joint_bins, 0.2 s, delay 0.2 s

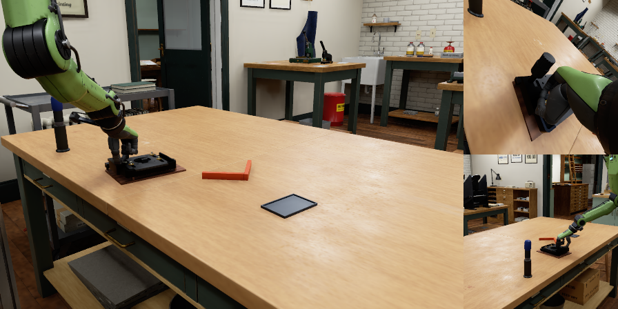R joints -22 10 89 -28 16, 332 -237 39, 4 1 -100, 99 -16 4, 0, tips 18 40 105, 19 53 107, 7 44 64, -10 42 57. Torso joints 908. Base. Camera -722 -609 389, 96 5 -29, 5 -100 -1

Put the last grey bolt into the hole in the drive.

128 128 128 128 128 1 128 128 128 128 127 128 128 128 128 128 128 128 128 128 128 128
